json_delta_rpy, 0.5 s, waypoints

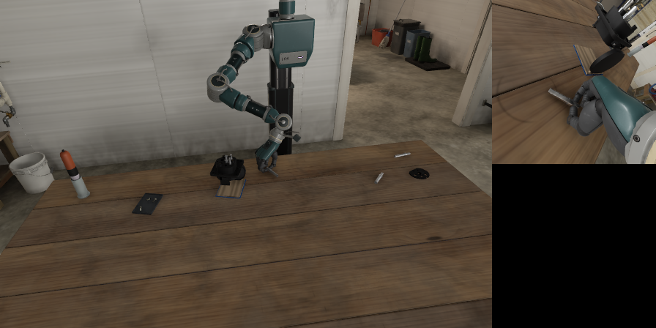R 520 -186 -2, 0 0 -100, 48 -87 0, 0, tips 17 35 105, 19 57 107, 7 44 71, -10 40 64, -21 40 57. Base. Camera 1581 -351 761, -83 6 -56, 11 99 -6

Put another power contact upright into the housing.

{"arm": {"position": {"x": 8.5, "y": 2.4, "z": 27.0}, "thumb": {"thumb_x": 0.0, "thumb_y": 1.8, "thumb_z": -0.3}, "index": {"index_x": 0.0, "index_y": -2.0, "index_z": 0.0}, "middle": {"middle_x": 0.0, "middle_y": 0.0, "middle_z": -4.4}, "ring": {"ring_x": 0.0, "ring_y": 1.0, "ring_z": -3.5}, "little": {"little_x": -0.1, "little_y": 1.1, "little_z": -3.8}}, "base": {"forward": 0.2, "left": -0.2, "turn_left": 0.0}}
